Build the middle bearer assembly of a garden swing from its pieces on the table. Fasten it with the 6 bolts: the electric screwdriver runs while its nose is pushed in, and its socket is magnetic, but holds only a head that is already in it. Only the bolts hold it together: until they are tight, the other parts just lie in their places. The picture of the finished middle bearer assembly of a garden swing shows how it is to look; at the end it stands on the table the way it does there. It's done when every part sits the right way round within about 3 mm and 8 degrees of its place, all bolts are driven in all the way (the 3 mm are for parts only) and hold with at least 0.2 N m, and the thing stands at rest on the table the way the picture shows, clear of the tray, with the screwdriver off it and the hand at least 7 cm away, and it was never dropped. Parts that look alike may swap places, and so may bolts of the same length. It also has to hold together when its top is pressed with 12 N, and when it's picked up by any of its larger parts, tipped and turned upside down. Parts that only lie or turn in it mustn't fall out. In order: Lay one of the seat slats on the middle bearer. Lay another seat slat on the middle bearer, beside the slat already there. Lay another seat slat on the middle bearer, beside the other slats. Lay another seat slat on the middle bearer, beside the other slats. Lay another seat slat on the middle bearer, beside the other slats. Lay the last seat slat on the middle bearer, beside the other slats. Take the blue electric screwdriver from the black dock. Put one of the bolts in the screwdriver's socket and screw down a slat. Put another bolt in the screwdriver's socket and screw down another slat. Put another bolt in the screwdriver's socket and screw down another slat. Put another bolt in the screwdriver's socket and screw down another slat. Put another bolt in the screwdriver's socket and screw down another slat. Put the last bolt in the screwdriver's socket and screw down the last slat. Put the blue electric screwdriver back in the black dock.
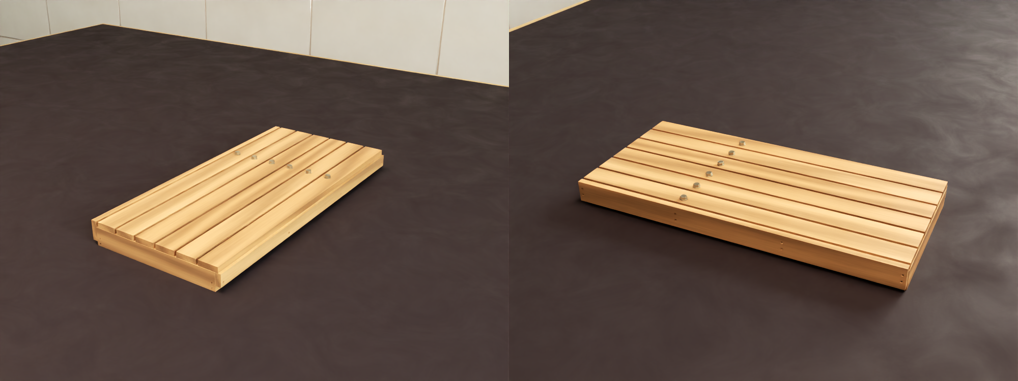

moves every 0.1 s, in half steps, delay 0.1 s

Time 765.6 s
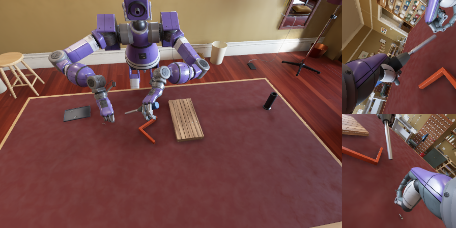C547 R420685411501600500538500408000t518541605i519553607m506545563r490543556e345632473 L478662396518584450562530572000t519433614i522426625m505457621r487439621e543646481

R516490503496526478500
R514490503496522474500
R514490505498520472500
R514490505498520470500
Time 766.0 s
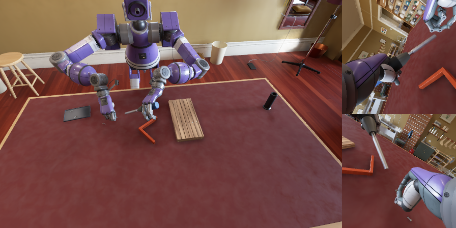C547 R424683411518598496519493402000t518541605i519553607m506545563r490543556e345634474 L478662396518584450562530572000t519433614i522426625m505457621r487439621e543646481

R514492503498520470500
R514494503500518472500
R514494501502518470500e493504513
R514492501502518470500
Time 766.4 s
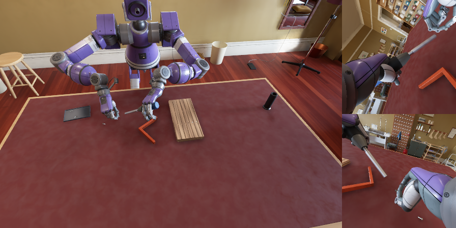C547 R428681411538592492502490401000t518541605i519553607m506545563r490543556e343637477 L478662396518584450562530572000t519433614i522426625m505457621r487439621e543646481

R514492503502518470500
R514494503504518470500i501495496
R514494501504518470500
R516492501504514472500
